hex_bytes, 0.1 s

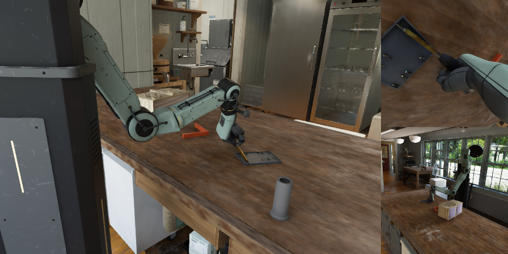R 227 396 1013, 69 56 45, -65 76 6, 0, tips 44 76 123, 27 49 78, 7 48 78, -13 45 71. Base. Camera 425, 1 32 95, 100 -2 0

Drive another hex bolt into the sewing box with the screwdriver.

803803807800800800FFF800800800800800800800800800800800800800800800
